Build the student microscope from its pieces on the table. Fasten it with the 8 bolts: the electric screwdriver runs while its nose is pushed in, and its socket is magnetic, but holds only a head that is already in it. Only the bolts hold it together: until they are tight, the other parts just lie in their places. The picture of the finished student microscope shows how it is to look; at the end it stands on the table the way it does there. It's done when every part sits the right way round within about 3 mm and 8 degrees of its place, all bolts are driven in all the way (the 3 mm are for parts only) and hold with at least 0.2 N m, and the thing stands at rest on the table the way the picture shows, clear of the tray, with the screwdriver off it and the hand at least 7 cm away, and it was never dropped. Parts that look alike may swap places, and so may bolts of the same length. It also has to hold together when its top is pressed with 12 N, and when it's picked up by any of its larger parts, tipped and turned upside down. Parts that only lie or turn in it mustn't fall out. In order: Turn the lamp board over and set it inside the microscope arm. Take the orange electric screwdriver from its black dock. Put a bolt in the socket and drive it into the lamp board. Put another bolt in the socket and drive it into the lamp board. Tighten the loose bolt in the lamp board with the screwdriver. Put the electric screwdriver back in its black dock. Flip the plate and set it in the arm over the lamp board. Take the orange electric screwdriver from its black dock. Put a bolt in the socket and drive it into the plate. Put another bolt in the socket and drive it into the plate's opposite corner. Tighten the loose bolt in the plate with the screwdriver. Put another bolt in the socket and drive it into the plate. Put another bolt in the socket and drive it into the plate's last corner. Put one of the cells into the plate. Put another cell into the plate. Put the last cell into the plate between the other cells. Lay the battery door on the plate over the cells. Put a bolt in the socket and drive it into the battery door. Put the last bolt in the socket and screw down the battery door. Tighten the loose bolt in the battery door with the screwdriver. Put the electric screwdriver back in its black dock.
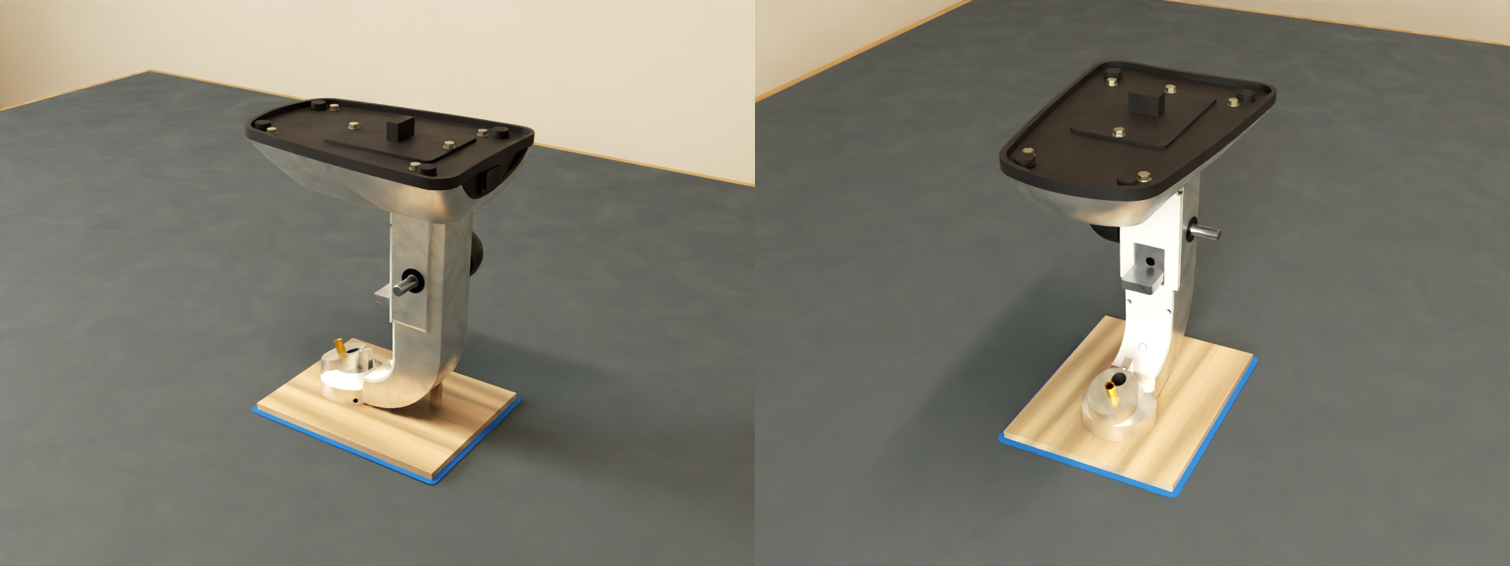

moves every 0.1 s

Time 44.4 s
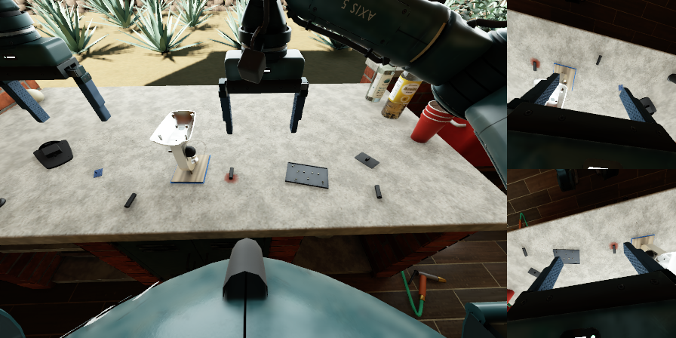C546 R503550324500600500400500496110e573520310 L412548330501600500400501496110e386489259

hold
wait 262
B501504501
B502509504
B503515506
B504520508
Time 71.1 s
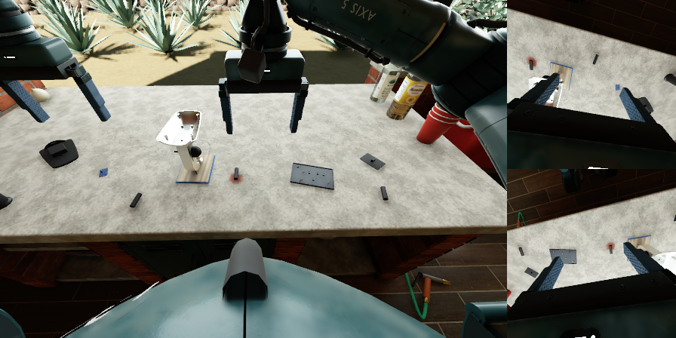C546 R503550324500600500400500496110e573520310 L412548330501600500400501496110e386489259

B506525510
B507529512
B508533514
B508535514
B508537515
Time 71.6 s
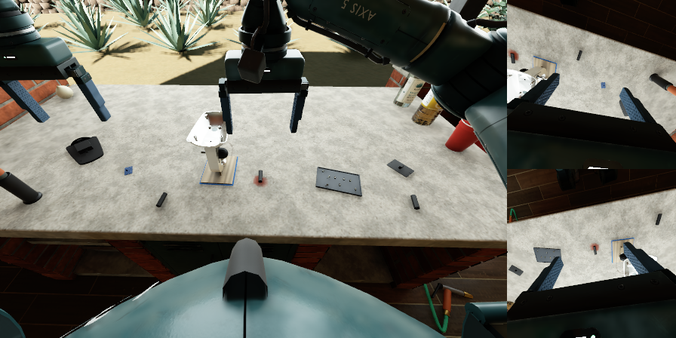C546 R503550324500600500400500496110e575520310 L412548330501600500400501496110e388489259

B508538515
B508538516
B508537515
B508535514
B507532513
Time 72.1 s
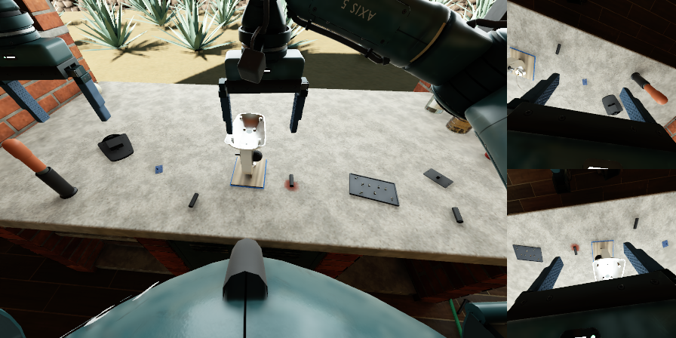C546 R503550324500600500400500496110e575520310 L412548330501600500400501496110e388489259

B506529512
B505525511
B505520508
B504515506
B502509504
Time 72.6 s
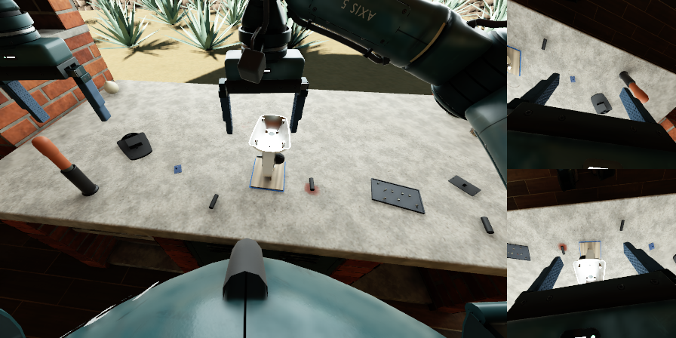C546 R503550324500600500400500496110e573520310 L412548330501600500400501496110e386489259

hold
hold
hold
hold
hold
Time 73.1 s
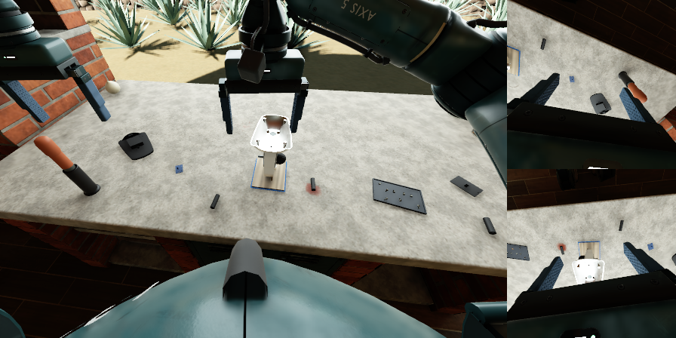C546 R503550324500600500400500496110e573520310 L412548330501600500400501496110e386489259

hold
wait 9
L499500500
L497499501501501500500
L494499501503501499500
L491498501504501499500e496501491
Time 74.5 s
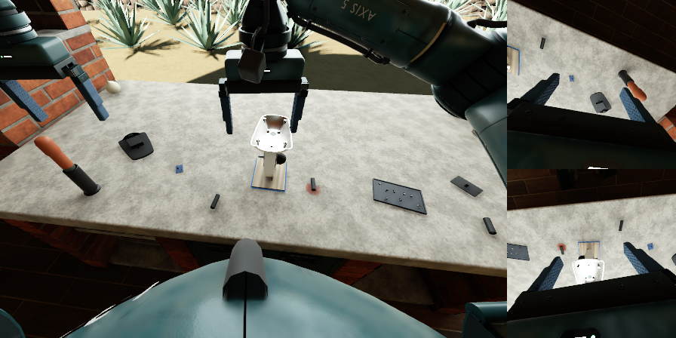C546 R503550324500600500400500496110e573520310 L410547330501600502400501497110e385490258

L488498501504502499500
L486497502505503499500e494500489
L484498502507503499500
L482498502508504499500e492503484
L480498502508505499500e492505482
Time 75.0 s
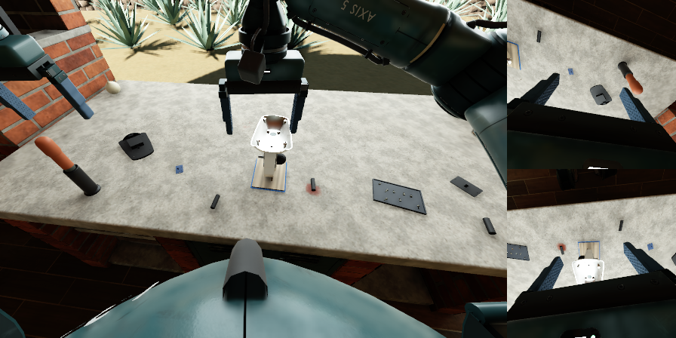C546 R503550324500600500400500496110e573520310 L403547331503599512400503502110e381491251

L478497503509506499500e491506481
L477499503511506499500e488509479
L477500502512507499500e488511478
L478501502512508499500e488514478
L479502503513509500500e488517479
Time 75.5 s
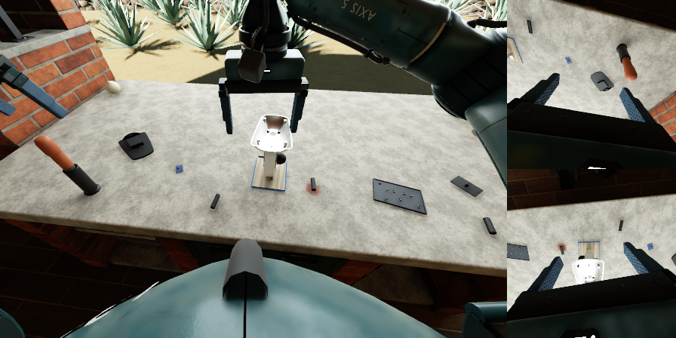C546 R503550324500600500400500496110e573520310 L392546332507596529401504513110e376496241

L480503505514510501500e488519480
L482505506515511501500e488522481
L486506507515512501500e488525483
L489507509516513502500e489528485
L494508511518514503500e490530487
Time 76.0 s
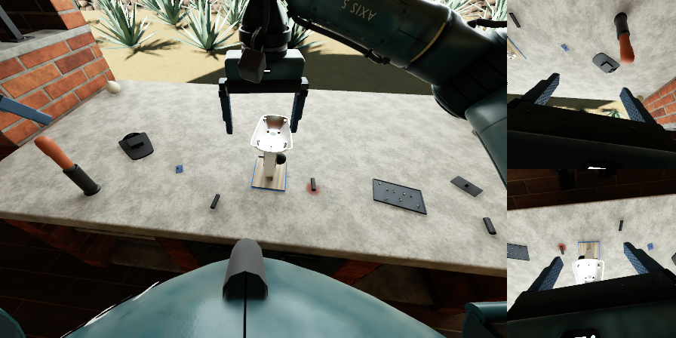C546 R503550324500600500400500496110e573520310 L383548335515584553406495535110e369508231

L500508514519515504500
L507507517520516505500
L514506521520517506500
L521503524522518507500e496532506
L528499526523518508500
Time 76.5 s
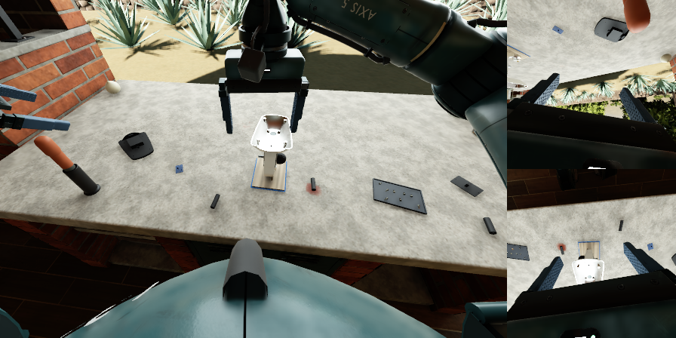C546 R503550324500600500400500496110e573519310 L387551344527563573422470555110e366526230

L535494528525518510500e499533516
L539487531528517512500e501529521
L540480536531514514500e504525527
L536470542536510517500e506525534
L527457546540505520500e508520538
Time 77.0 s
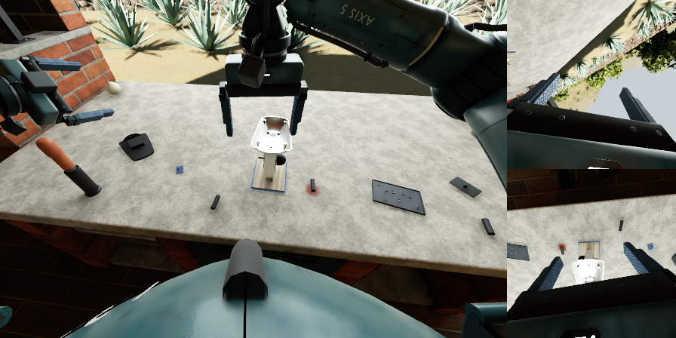C546 R503551324500600500400500496110e573520310 L406544362538528588450426545110e367543242

L517449544541500520500e510515537
L510448536539497518500e511508533
L508451527537497518500
L510454519535498518500
L516457512533500518500e512502527
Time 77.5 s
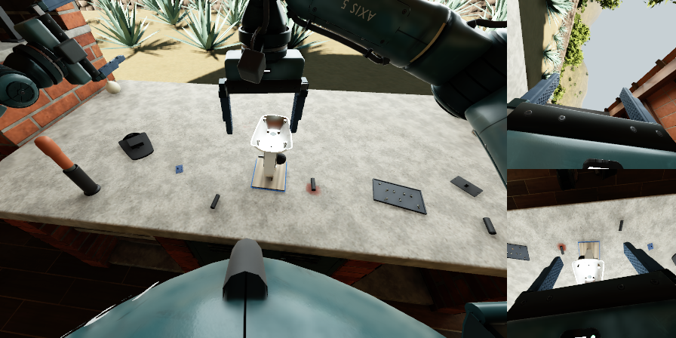C546 R503550324500600500400500496110e573520310 L414518379536477591482403483110e372546259

L525462506532502520500
L534470500530505521500e514500526
L541477496529508523500
L547487492526510525500e514495524
L551496490524511527500
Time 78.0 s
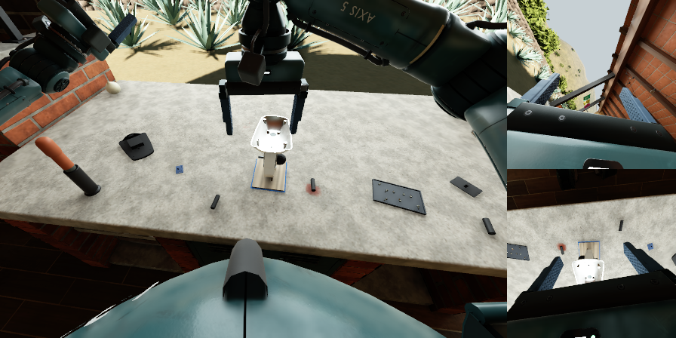C546 R503551324500600500400500496110e573520310 L430505380556454569510421439110e379545273

L553506488521513529500e515492523
L552515487519514530500
L549525487516514532500
L543531488514514532500e517486519
L535538489511514533500
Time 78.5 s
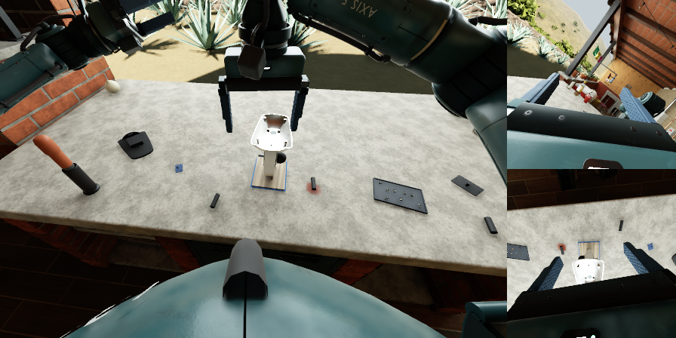C546 R503550324500600500400500496110e573520310 L458512373592479534524461411110e387539284

L527544491508514534500e517487517
L518546493507512535500
L510545496505511535500e517485515
L501541497503509534500
L493540498501508533500e516484512
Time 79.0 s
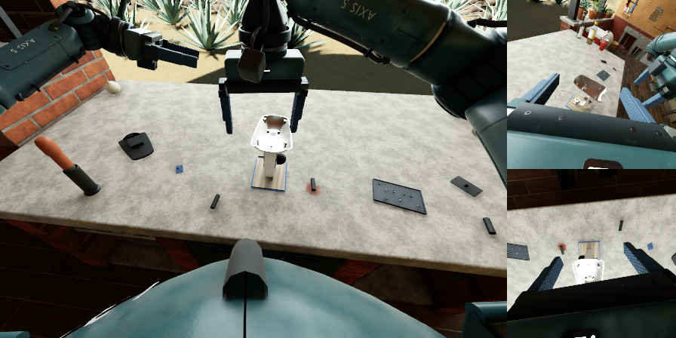C546 R503550324500600500400500496110e573520310 L466535370593535514520485403110e395531292

L485536500500506532500
L480531501499504531500e516485509
L475525501498502531500
L472519502497501529500e516486508
L471512502497500527500
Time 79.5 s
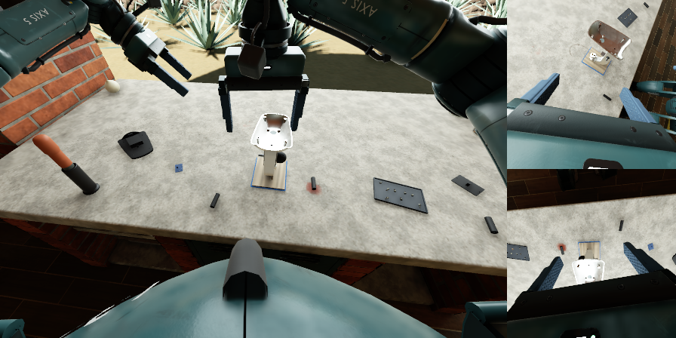C546 R503549324500600500400500496110e572519310 L455549370561579506519493402110e403522296

L470510501497499525500
L470505500498498524500e511489504
L472500500498498522500
L474497500497497519500
L476495499497496517500
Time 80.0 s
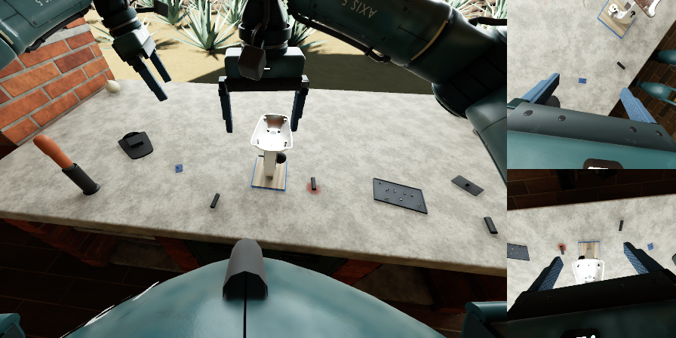C546 R503549324500600500400500496110e573519310 L442551371528596503524497403110e409516298

L478495498498496515500e506494502
L482495498499497513500
L485495499499497510500
L488495499499498508500
L491495499499498506500
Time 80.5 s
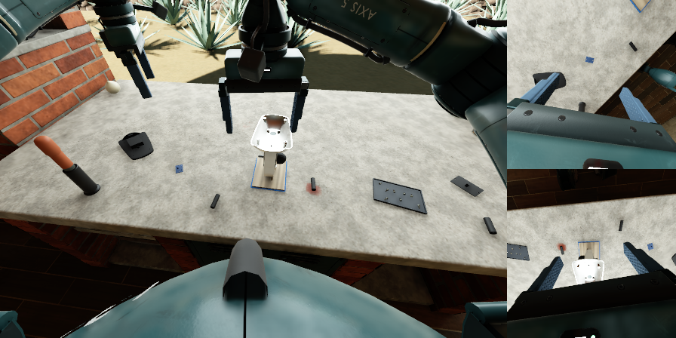C546 R503550324500600500400500496110e573519310 L431549370504600501531500405110e412513299

L495497499499499504500
hold
hold
hold
L500500500
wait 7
L500500500500500500460
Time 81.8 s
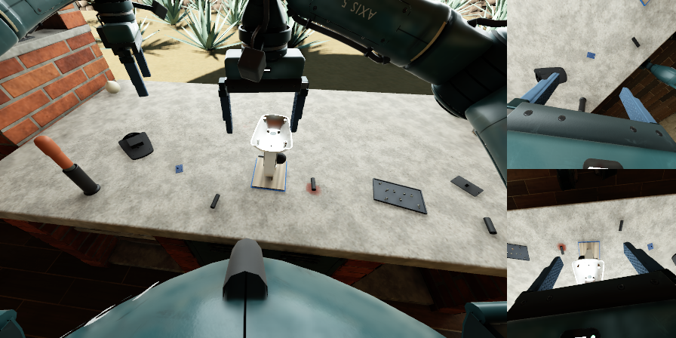C546 R503550324500600500400500496110e573519310 L430548369500600500531500405110e413512299

L500503500500500500460
L500508499500500500460
L499516499500500500460
L499524499500500500464
L500533500
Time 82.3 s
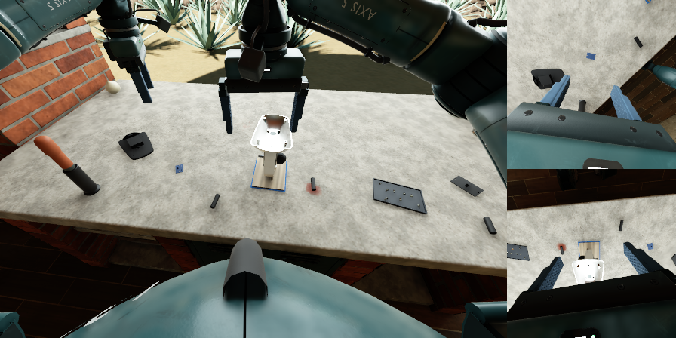C546 R503550324500600500400500496110e573519310 L430554369500600500531500405075e410515299

L500540500
L500545500
L499548501
L500549501
L500548500
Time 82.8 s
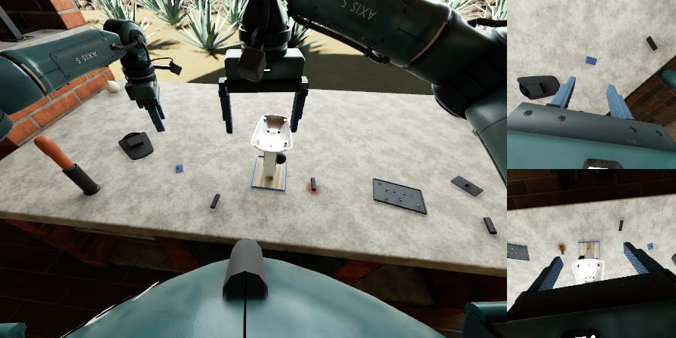C546 R503550324500600500400500496110e573519310 L430580369500600500531500405057e406526298

L500549499
L501549500
L501549501
L501548502
L500543502
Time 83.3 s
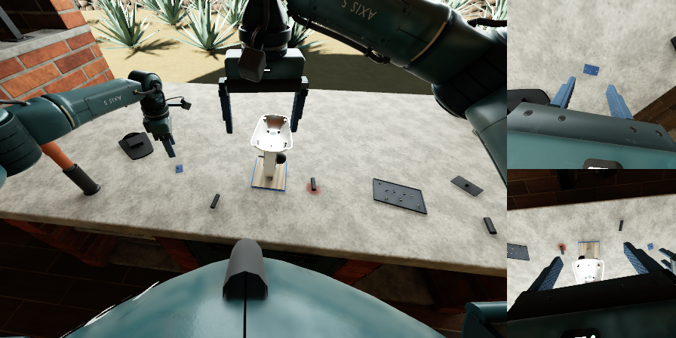C546 R503550324500600500400500496110e573519310 L430603370500600500532500405057e406538299

L500538502
L499530501
L499523500
L499514500
L500508499
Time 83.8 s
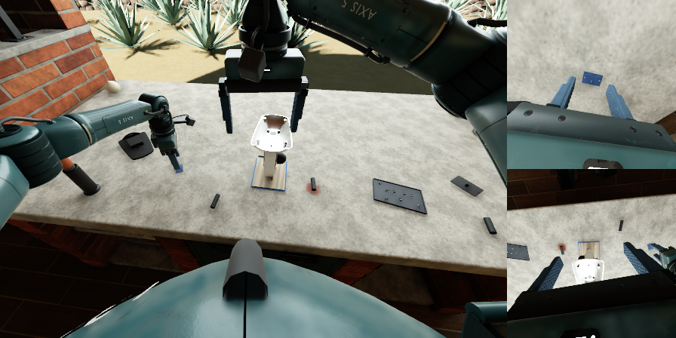C546 R503550324500600500400500496110e573519310 L430618370500600500532500405057e409545300

L501503499
hold
hold
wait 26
L499502500
L498504499
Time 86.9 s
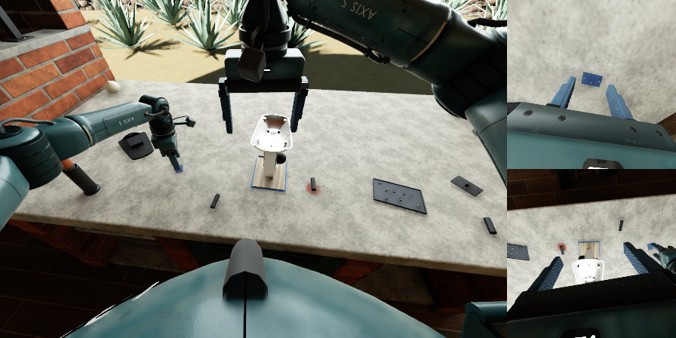C546 R503550324500600500400500496110e573519310 L430618370500600500532500405057e409546299

L498508499
L498512499
L499513499500501500500
L500511499
L500507500
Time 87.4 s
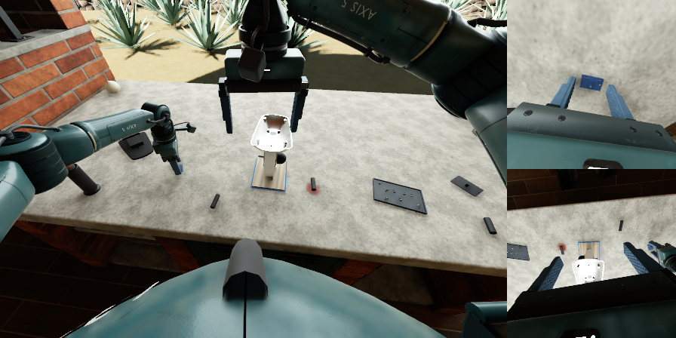C546 R503550324500600500400500496110e573519310 L429623369500600500531500405057e410548299

hold
L500501500
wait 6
L500501500
L500503500
L500505500
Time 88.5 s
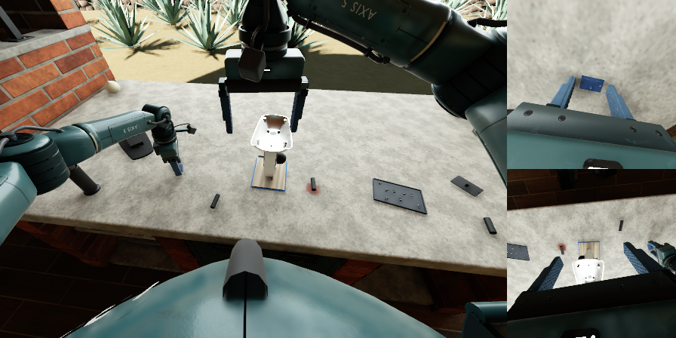C546 R503550324500600500400500496110e573519310 L429625369500600500531500405057e410549299

L500505500
L500503499
L500500500
hold
hold
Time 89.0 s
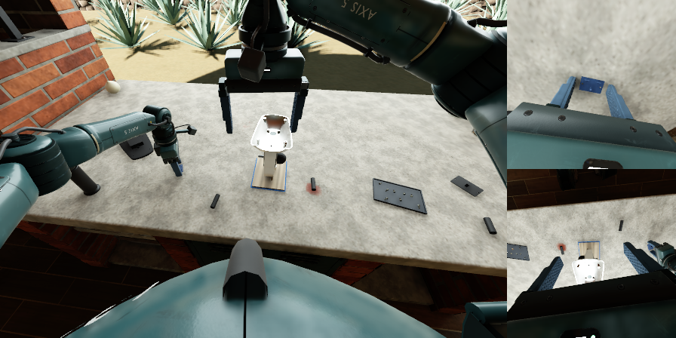C546 R503550324500600500400500496110e573519310 L429626369500600500531500405057e411550299

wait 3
L500500500500500500493
hold
hold
L500500499500500500493
hold
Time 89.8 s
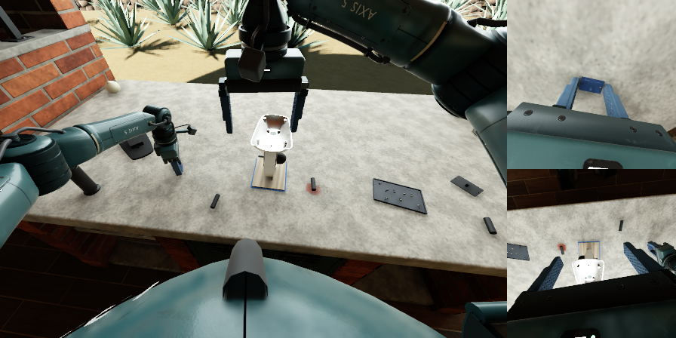C546 R503550324500600500400500496110e573519310 L429626369500600500531500405046e410550299

L500500500500500500493
hold
hold
hold
L500500500500500500493
L500500500500500500504
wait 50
R500500500500501501460 L500499500
R500501500500502503460e507499498 L500498500
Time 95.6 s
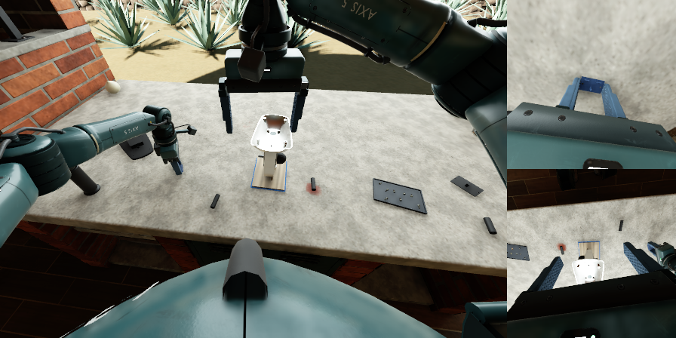C546 R503550324500600500400500496110e573519310 L429626369500600500531500405040e410550299

R500502500500503507460e514498496 L500494500
R500503500499506512460 L500489500
R500505500498509517460e529512493 L501482499500499497500
R499506501497511522461 L503475498500498494500
R499506501496512526500 L508470495500496490500
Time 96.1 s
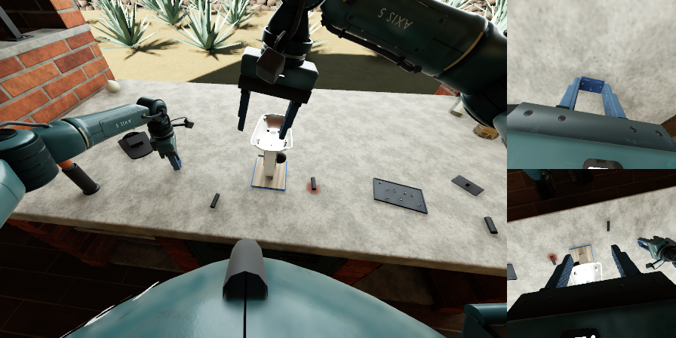C546 R503551324476597499403476509065e585523307 L430618369504600500532499405040e407546298

R499506501494513529500e539541484 L516467491500495486500
R500506501492513529500 L524467485499494482500e476492486
R501505501490512529500e535541476 L532468480499493478500
R501503501490511530500 L538467478499493475500
R502507500488510529500 L540474474497493475500
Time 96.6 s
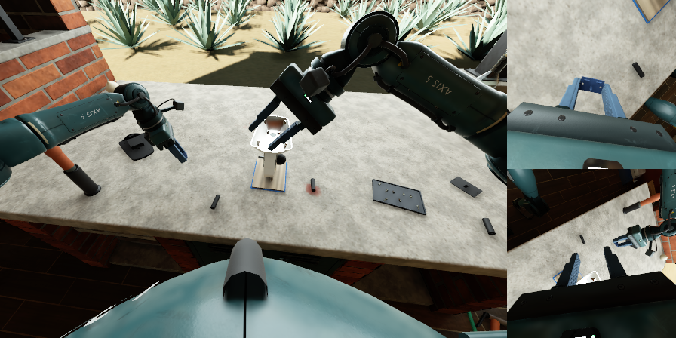C546 R503555325434575497428438532044e604545297 L441604362532595502540489409040e394543290

R502505501487509529500 L540474475496493475500
R502503501486508529500 L541472474496493474500
R503502500486507529500 L541470473496494474500
R504501501486505528500 L540469474495494475500
R504502501487503525500 L540469474494495475500
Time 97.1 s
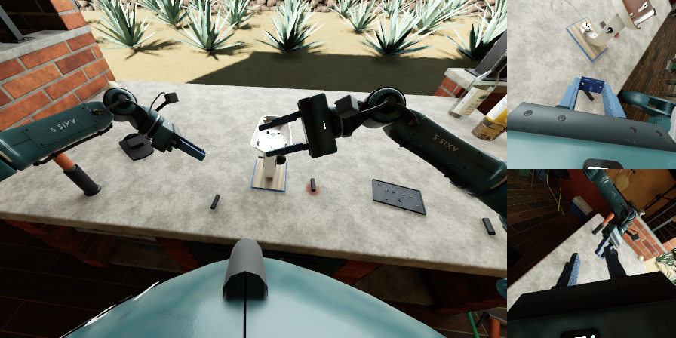C546 R504557325405531496472423558044e612564281 L462589349569572504540466415040e386548281

R503502501489502521500 L538469474494495474500
R502501500492501516500 L536469474494496474500
R502501500495501511500 L536467474494497474500
R501501501497500506500 L536467475493497475500
L534467476493498476500
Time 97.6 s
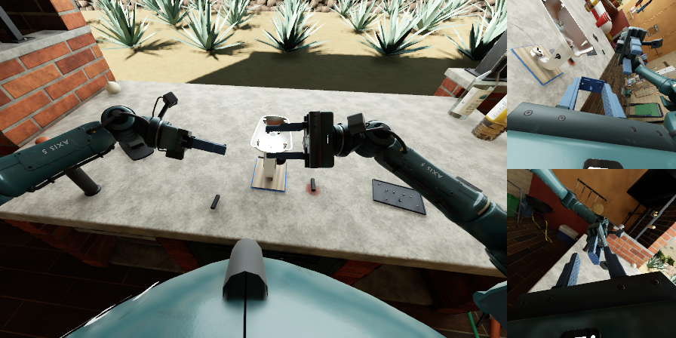C546 R506558325400500496497429570044e610574274 L483571334595531504523440424040e383556274

R500500500 L530469478494499478500
L524474482495499482500
L519480486496499486500
L513487491497500491500
L507493495499500495500
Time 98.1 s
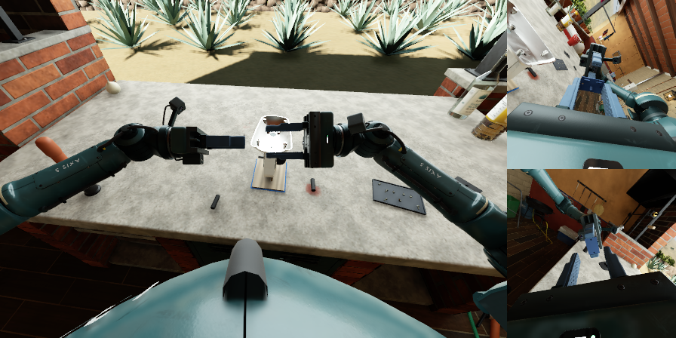C546 R506558325400500496497429571044e610575274 L495559326600502505505429430040e385565273

L503497498
L501499499500500499500
hold
hold
hold
L500500500
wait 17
R498500500
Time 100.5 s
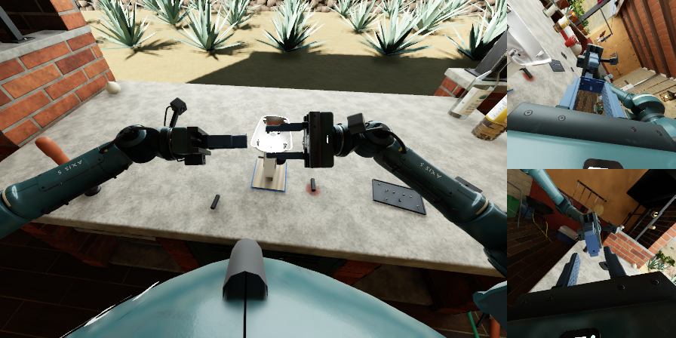C546 R506558325400500496497429571044e610575274 L496558325600500505503429430040e386565272

R494499500e500499505
R488498499499500500500
R483498500
R480498500499500501500
R481499500500500501500
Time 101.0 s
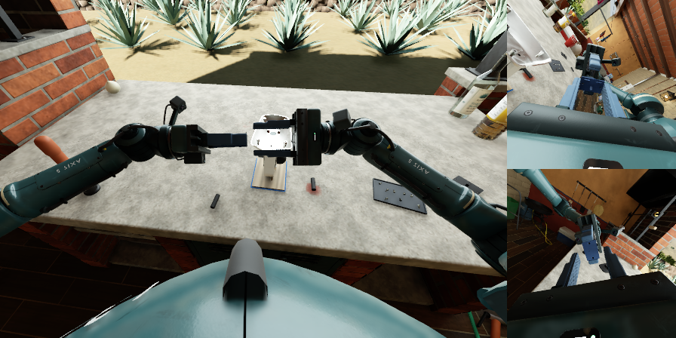C546 R498556325400499495497430571044e608574278 L496557325600500505503429430040e386565273

R485500500
R491500500
R496500500
hold
hold
R500500500500500500493
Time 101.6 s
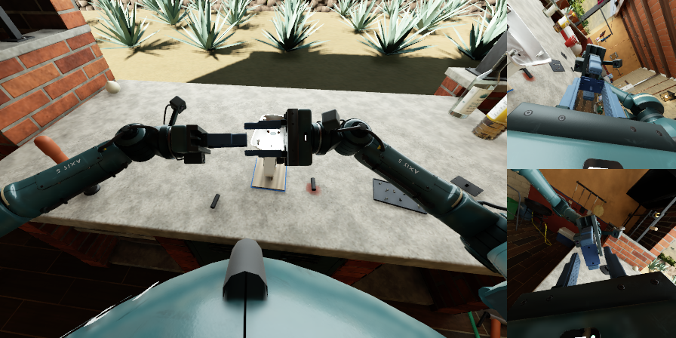C546 R495556325400499495497430571044e605575281 L496557325600500505503429430040e386565273

hold
R500500500500500500493
R500500500500500500493
R500500500500500500493
R500500500500500500493
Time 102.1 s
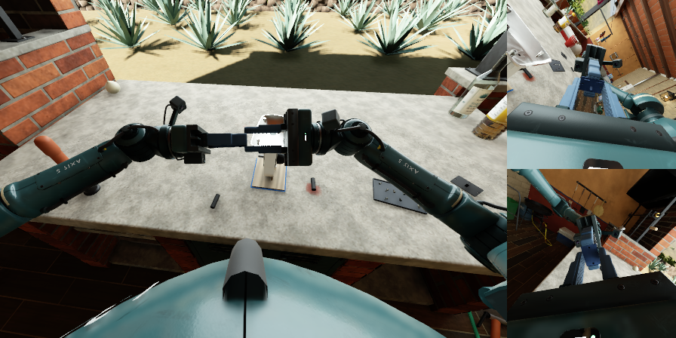C546 R495556325400499495497430571027e605575281 L496557325600500505504429430040e386565273

R500500500500500500493
hold
R500500500500500500493
R500500500500500500504
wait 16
L500500500500500500516
hold
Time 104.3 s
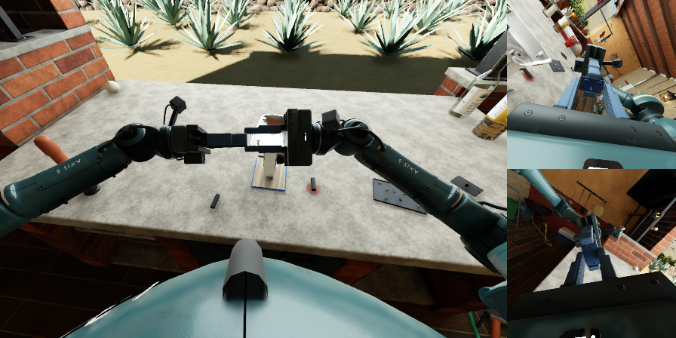C546 R495556325400499495497430571025e605575281 L496557325600500505503429430048e386565273

hold
hold
hold
R501500502499500498500 L499500500
R501501504498500496500 L498500500
R502503508495500492500 L493500500
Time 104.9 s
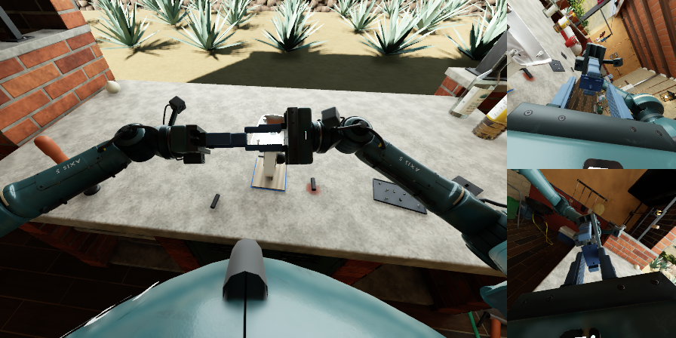C546 R495556326400502495495431572025e605573282 L496557325600500505504429430056e386565272

R504504512492501487500 L488500500
R506506518490502481500 L479500500499500502500
R508508523488503477500 L472500501498500504500
R510508526486505474500 L463500503497500507500
R511508528485506472500 L457500505496500510500
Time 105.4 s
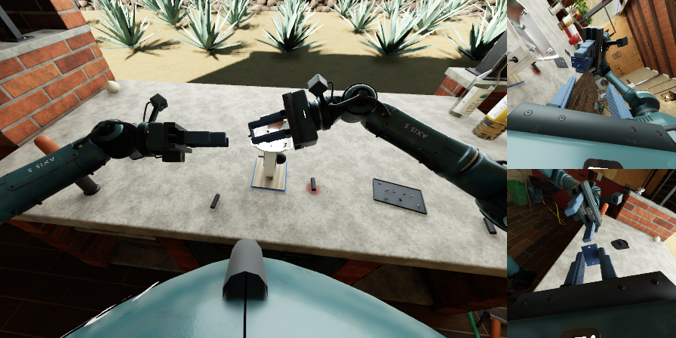C546 R498559334405530496480447583025e606557291 L486557325600504505506428431056e380561267

R511508529486508471500 L453499506494500514500
R511508530487510471500 L450499508492499517500
R512508530488512471500 L449499509492498519500
R512509529489513471500 L448498509492498520500e491472493
R513508530490514470500 L446499509491497520500
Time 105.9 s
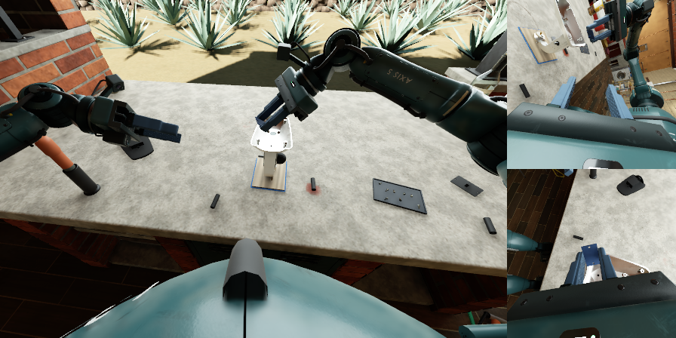C546 R503563350431573497477481595025e594538304 L460557329595532505528425441056e372546260

R513507530492514471500 L446501509492496520500
R514506530493515471500 L446503509492496521500
R514506529495516472500 L446503510492496521500
R514506527497515474500 L445503510493495521500
R511507523499513478500 L444503510493495521500
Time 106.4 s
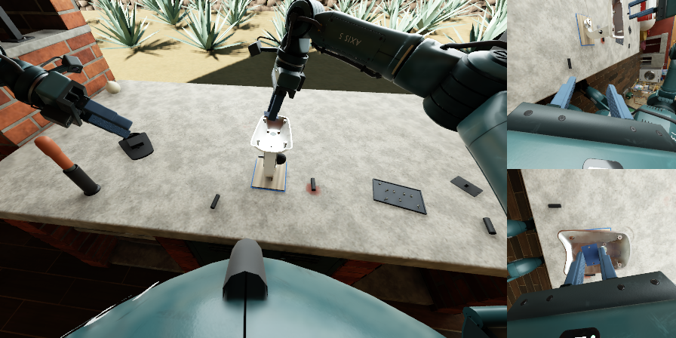C546 R510567365476597499500501600025e571524311 L432557333577564504558433455056e371539261

R508508518500510483500 L444504510494494521500
R506508513500507487500 L445505511494494521500
R504507508500504492500 L446506511495494520500
R501506504 L445507511495493521500
L445509511496493521500
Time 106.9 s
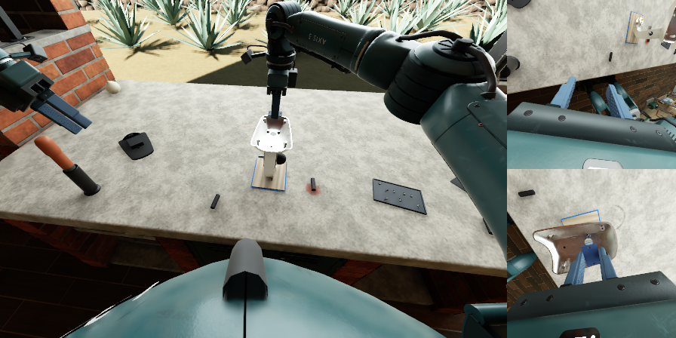C546 R514571373500600500514500599025e558523312 L399560338545589502586457471056e374534266

R500502500500500500500 L446511510496493521500
L446511510497493521500
L448510510498493521500e506490509
L454508510499494519500
L462507508499495515500
